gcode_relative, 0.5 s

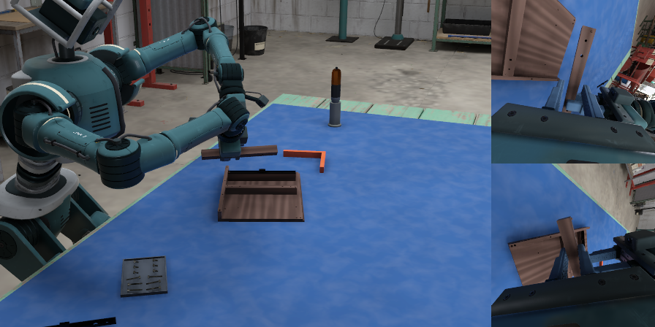R 434 -9 160, -25 67 -70, -23 66 71, 20. L 463 22 170, 24 -66 -71, 25 -67 70, 34. Base. Camera 804 -1532 747, -19 91 -37, 98 20 -1

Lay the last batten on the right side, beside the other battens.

T1 G91 G1 X0.0 Y0.0 Z0.0 A0.0 B0.0 C0.0 S0.1
T2 G91 G1 X2.6 Y-6.2 Z-6.6 A0.0 B0.0 C0.0 S0.0
